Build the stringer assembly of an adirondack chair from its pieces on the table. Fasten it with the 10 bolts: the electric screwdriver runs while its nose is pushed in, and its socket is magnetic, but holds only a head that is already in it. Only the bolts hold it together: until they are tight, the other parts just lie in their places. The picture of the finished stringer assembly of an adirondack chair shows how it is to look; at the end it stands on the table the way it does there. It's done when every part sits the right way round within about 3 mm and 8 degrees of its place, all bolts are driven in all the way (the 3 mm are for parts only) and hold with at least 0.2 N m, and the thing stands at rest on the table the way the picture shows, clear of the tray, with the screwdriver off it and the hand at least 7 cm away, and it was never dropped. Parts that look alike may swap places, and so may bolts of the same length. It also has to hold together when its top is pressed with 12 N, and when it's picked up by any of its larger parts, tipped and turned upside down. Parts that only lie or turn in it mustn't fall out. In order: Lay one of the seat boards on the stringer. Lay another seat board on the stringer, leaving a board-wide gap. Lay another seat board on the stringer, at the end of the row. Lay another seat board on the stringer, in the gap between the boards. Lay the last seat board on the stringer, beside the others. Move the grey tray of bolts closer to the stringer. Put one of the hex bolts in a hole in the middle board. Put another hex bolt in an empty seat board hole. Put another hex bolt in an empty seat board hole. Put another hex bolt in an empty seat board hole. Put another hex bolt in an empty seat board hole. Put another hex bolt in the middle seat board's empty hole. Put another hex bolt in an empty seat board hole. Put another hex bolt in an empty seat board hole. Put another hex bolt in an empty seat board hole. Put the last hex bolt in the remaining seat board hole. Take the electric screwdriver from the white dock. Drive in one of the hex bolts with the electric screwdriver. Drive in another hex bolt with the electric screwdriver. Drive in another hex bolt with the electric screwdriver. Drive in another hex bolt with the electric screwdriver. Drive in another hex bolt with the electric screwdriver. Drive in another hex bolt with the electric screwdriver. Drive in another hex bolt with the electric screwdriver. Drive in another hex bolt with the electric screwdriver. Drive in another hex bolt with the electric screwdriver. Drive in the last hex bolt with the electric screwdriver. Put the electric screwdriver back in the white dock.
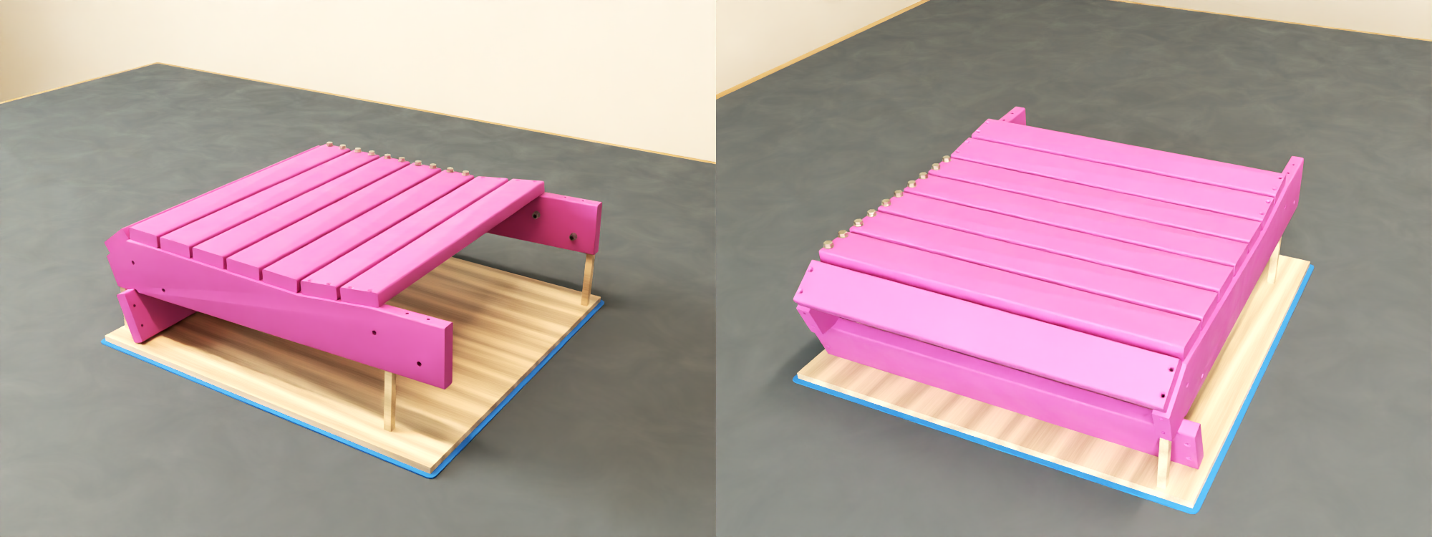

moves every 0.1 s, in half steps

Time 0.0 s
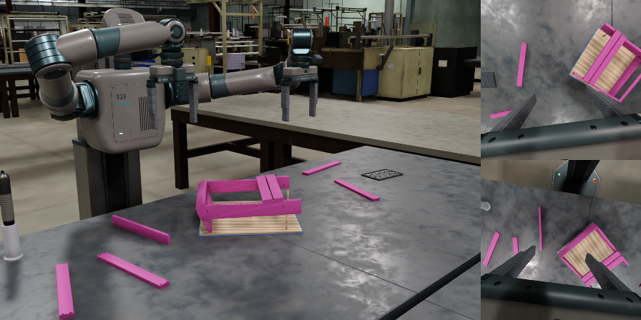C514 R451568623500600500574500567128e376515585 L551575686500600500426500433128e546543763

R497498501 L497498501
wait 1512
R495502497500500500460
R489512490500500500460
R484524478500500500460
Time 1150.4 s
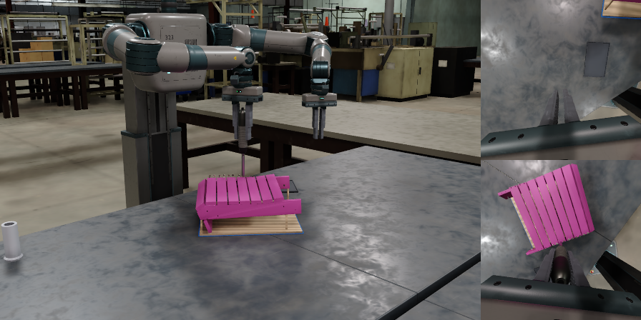C514 R502589669500600500410500543030e430517624 L577605745500600500403500477012e582515827

hold
R497506501
hold
hold
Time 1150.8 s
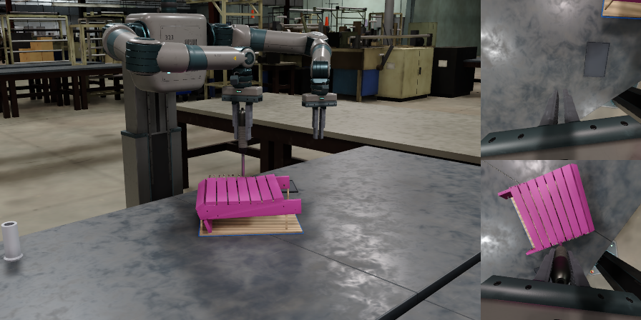C514 R502589669500600500410500543030e430517624 L577605745500600500403500477012e582515827

hold
R496506500
hold
R497506501
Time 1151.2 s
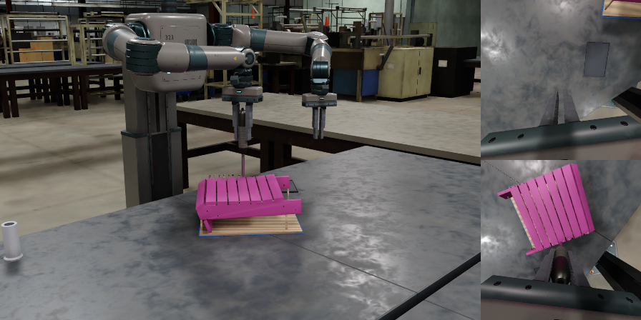C514 R502589669500600500410500543030e430517624 L577605745500600500403500477012e582515827

hold
hold
hold
hold
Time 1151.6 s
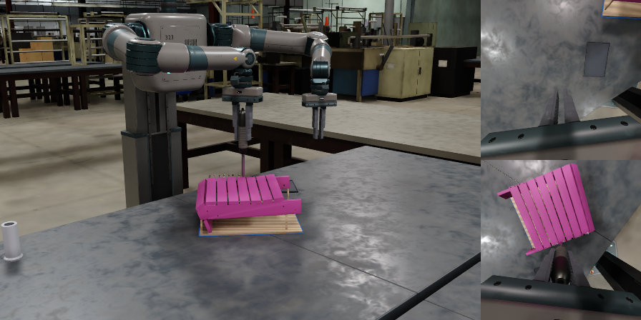C514 R502589669500600500410500543030e430517624 L577605745500600500403500477012e582515827

hold
hold
hold
R497506501
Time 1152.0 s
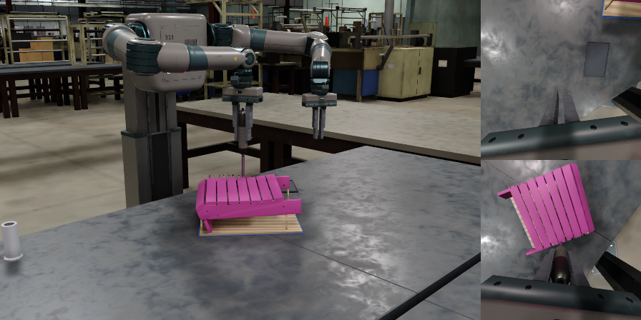C514 R502589669500600500410500543030e430517624 L577605745500600500403500477012e582515827

hold
hold
hold
hold
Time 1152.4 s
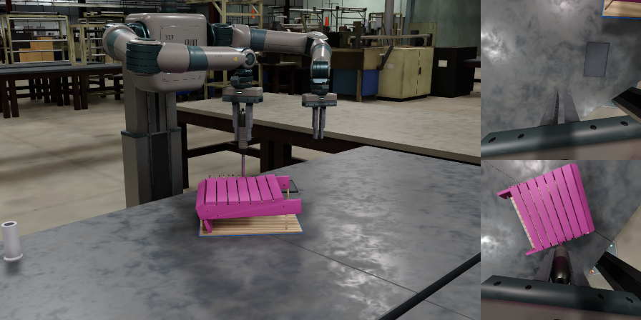C514 R502590669500600500410500543030e430517624 L577605745500600500403500477012e582515827

hold
hold
hold
hold
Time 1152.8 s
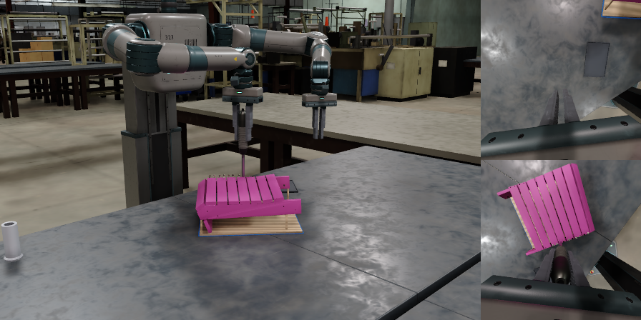C514 R502590669500600500410500543030e430517624 L577605745500600500403500477012e582515827

hold
hold
R496506503
hold
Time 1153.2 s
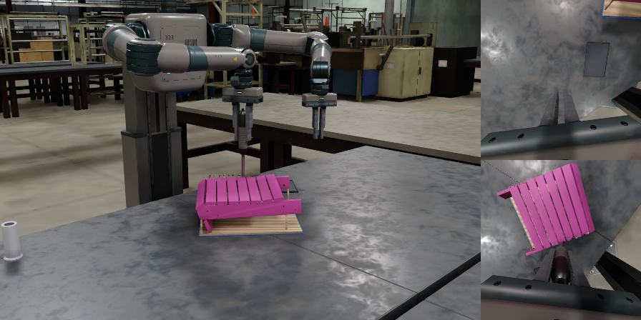C514 R502590669500600500410500543030e430517624 L577605745500600500403500477012e582515827

hold
R496506503
R497506501
R496506500
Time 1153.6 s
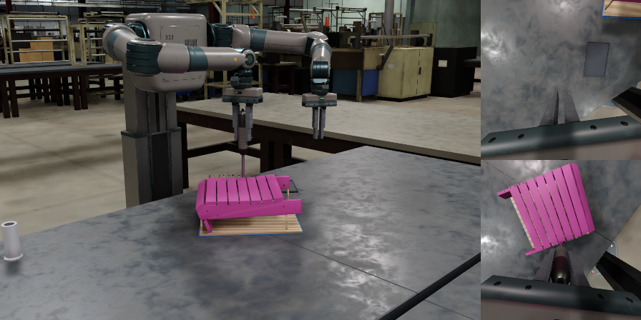C514 R502590669500600499410500543030e430517624 L577605745500600500403500477012e582515827

hold
hold
hold
hold
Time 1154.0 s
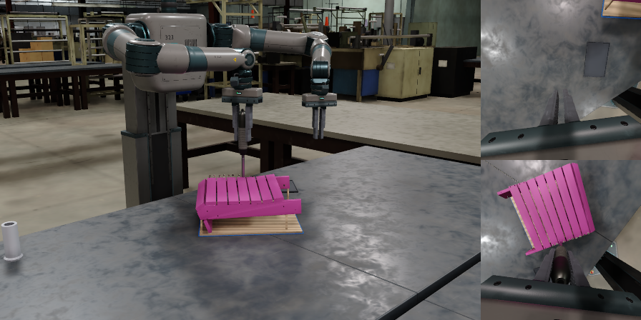C514 R502590669500600500409500542030e430518624 L577605745500600500403500477012e582515827

R496500500
R496492500
R496490500
hold
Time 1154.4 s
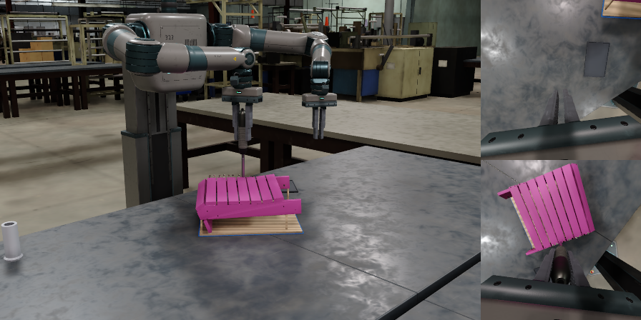C514 R502589669500600500410500543030e430517624 L577605745500600500403500477012e582515827

hold
hold
hold
hold
hold
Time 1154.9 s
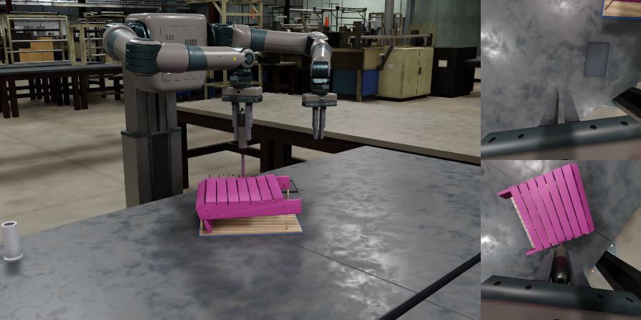C514 R502589669500600500410500543030e430517623 L577605745500600500403500477012e582515828

hold
hold
hold
hold
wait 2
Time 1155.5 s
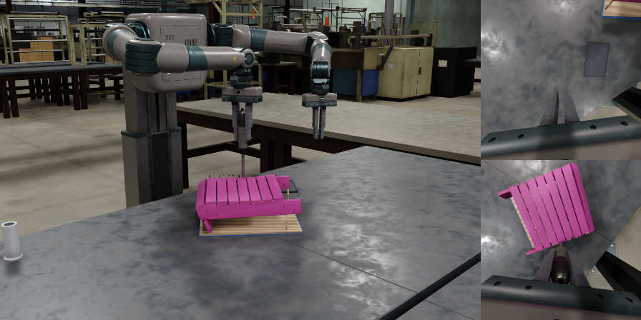C514 R502589669500600500410500543030e430517623 L577605745500600500403500477012e582515828

hold
hold
hold
hold
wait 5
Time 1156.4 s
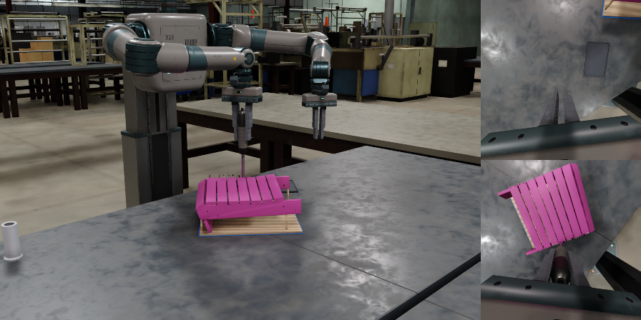C514 R502589669500600500410500543030e430517623 L577605745500600500403500477012e582515828

hold
hold
hold
hold
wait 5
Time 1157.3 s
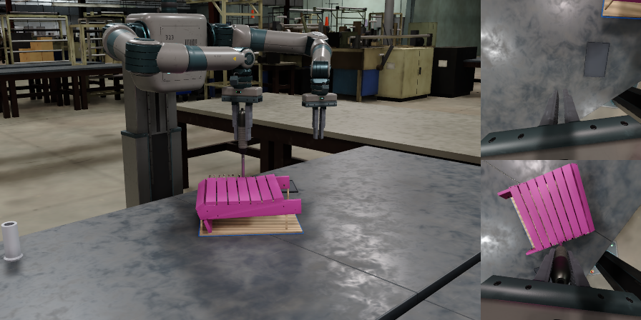C514 R502589669500600500410500543030e430517623 L577605745500600500403500477012e582515828

hold
hold
hold
hold
hold
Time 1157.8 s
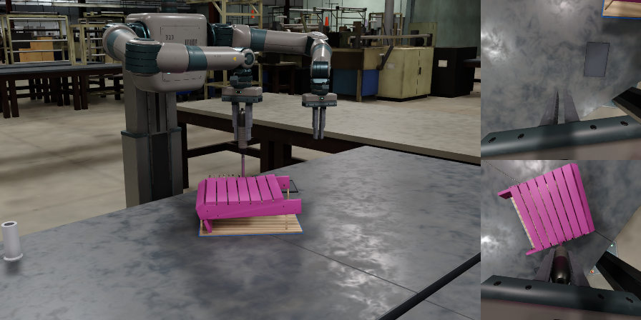C514 R502589669500600500410500543030e430517623 L577605745500600500403500477012e582515828

hold
hold
hold
hold
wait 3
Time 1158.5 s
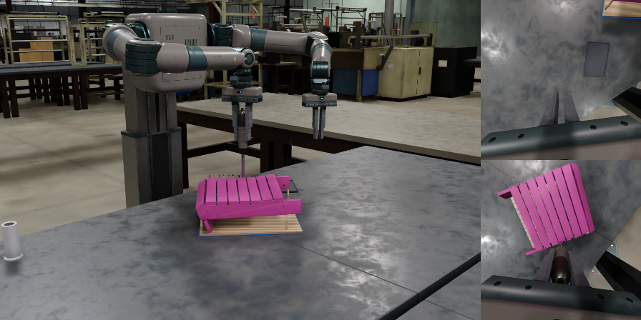C514 R502589669500600500410500543030e430517623 L577605745500600500403500477012e582515828

hold
hold
hold
hold
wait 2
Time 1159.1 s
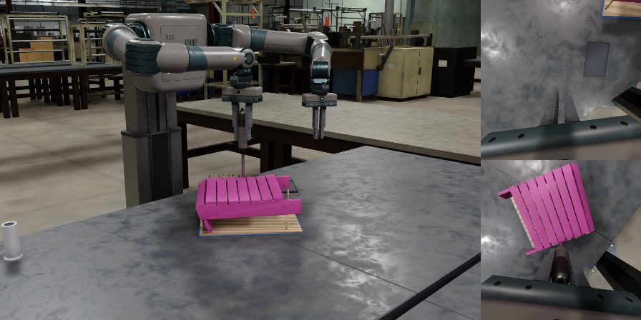C514 R502589669500600500410500543030e430517623 L577605745500600500403500477012e582515828

hold
hold
hold
hold
hold
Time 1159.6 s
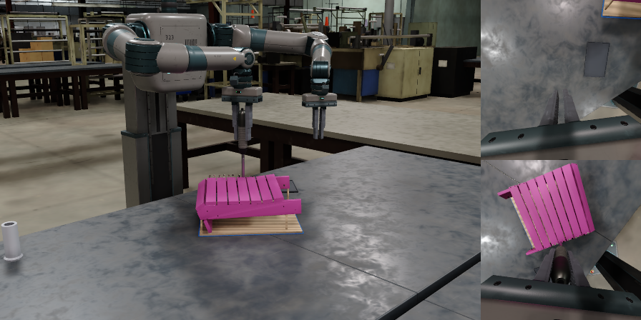C514 R502589669500600500410500543030e430517623 L577605745500600500403500477012e582515828

hold
hold
hold
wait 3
R497494501
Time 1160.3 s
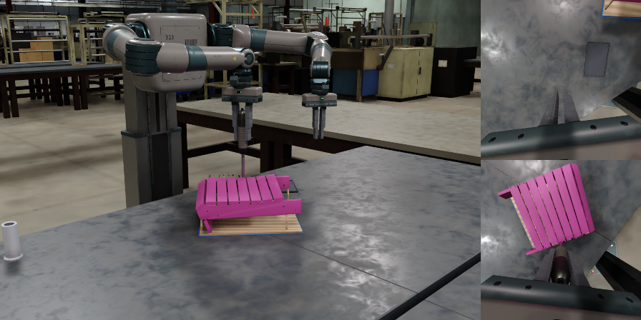C514 R502589669500600500410500543030e430517623 L577605745500600500403500477012e582515828

R497486501
R497480501e506484501
R497472501
R495474502
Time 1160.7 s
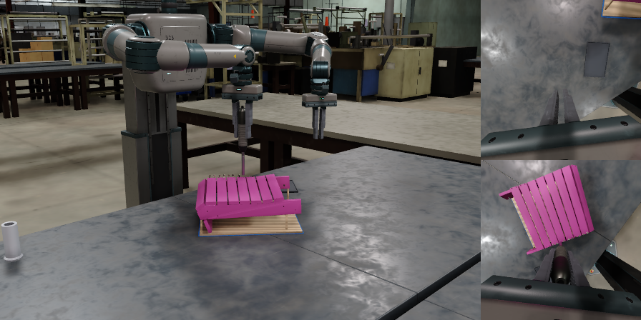C514 R502587669500600500410500543030e430515623 L577605745500600500403500477012e582515828

R488480501
R483488498
R479494496
R481500497
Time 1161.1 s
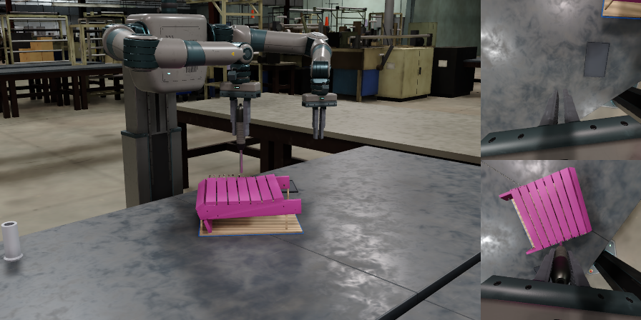C514 R500585669500600500410500543030e429514623 L577605745500600500403500477012e582516828

R487504500
R492506503
R495508502
R496506500
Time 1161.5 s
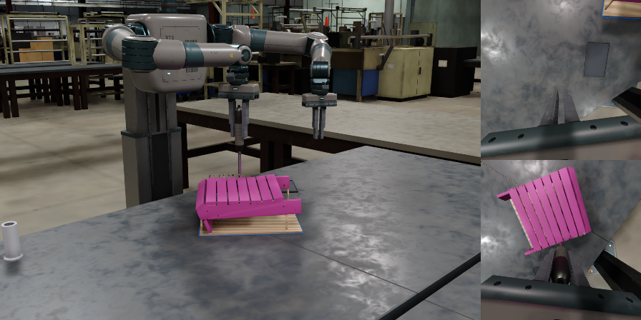C514 R499587669500600500410500543030e428515622 L577605745500600500403500477012e582516828

R496504500
hold
hold
hold
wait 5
